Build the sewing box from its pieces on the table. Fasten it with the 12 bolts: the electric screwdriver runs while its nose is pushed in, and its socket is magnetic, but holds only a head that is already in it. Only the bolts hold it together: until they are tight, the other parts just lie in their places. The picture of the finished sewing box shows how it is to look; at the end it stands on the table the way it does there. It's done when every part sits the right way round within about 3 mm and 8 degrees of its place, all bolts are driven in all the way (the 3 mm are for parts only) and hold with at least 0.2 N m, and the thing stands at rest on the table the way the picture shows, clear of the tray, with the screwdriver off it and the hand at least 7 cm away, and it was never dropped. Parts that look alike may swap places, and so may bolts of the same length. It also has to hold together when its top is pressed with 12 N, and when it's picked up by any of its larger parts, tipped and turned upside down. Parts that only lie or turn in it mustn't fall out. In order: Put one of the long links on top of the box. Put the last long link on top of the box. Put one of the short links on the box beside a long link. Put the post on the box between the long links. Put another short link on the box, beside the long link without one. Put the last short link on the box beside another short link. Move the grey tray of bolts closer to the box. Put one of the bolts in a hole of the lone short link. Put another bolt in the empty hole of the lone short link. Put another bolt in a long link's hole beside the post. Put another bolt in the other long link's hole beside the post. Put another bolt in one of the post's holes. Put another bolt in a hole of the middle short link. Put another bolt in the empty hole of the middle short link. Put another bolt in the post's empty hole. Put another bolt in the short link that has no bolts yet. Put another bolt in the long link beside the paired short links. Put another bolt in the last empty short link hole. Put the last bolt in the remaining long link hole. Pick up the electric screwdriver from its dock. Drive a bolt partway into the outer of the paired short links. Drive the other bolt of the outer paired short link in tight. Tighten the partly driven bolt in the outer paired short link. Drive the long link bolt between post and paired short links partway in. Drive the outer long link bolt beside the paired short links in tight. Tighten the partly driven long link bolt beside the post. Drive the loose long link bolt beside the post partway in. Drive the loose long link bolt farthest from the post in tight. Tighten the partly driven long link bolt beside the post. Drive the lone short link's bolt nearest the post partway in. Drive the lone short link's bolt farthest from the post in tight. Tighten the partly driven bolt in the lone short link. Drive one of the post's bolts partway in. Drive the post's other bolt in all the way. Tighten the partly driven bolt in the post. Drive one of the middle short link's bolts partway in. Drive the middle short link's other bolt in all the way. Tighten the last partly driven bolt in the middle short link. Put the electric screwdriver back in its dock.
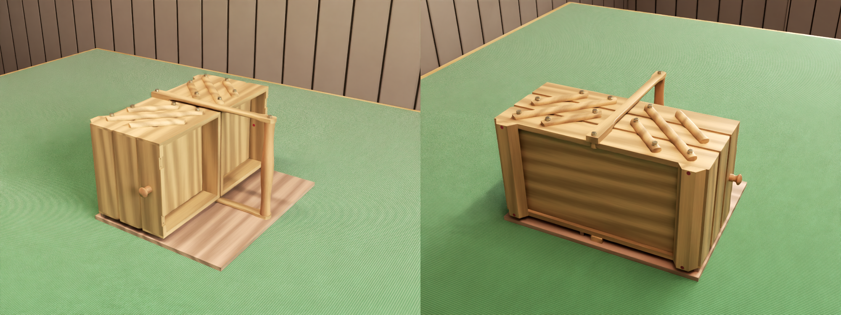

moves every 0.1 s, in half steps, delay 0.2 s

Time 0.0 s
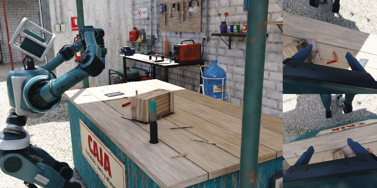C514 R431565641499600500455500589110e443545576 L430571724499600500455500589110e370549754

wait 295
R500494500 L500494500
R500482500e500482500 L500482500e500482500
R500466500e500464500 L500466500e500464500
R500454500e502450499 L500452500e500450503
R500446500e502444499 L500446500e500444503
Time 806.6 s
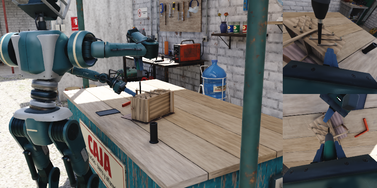C514 R496571696514599509443500582032e509534622 L486609687587546482479500402000e367561704

hold
hold
hold
hold
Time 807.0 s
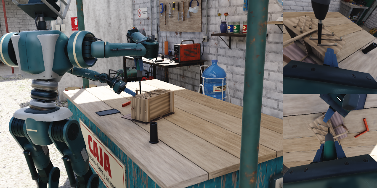C514 R496572696513599509443500582032e509534622 L486609687587546482479500402000e367561704

hold
R501512502
hold
hold
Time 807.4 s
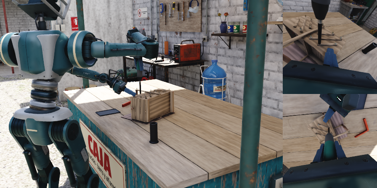C514 R496572696513599509443500582032e509534622 L486609687587546482479500402000e367561704

hold
hold
hold
hold
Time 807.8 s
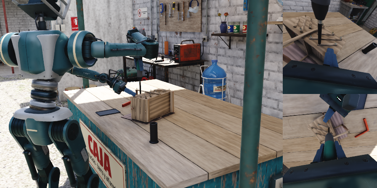C514 R496572696513599509443500582032e509534622 L486609687587546482479500402000e367561704

R502510499
hold
hold
hold
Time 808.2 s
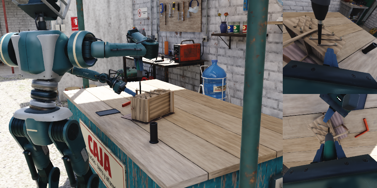C514 R496572696513599510443500582032e509534621 L486609687587546482479500402000e367561704

hold
R501510502
R501512502
hold
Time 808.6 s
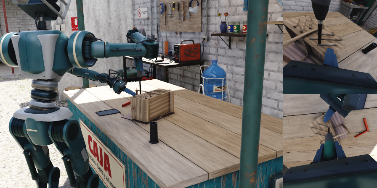C514 R496572696513599510443500582032e509534621 L486609687587546482479500402000e367561704

hold
hold
hold
hold
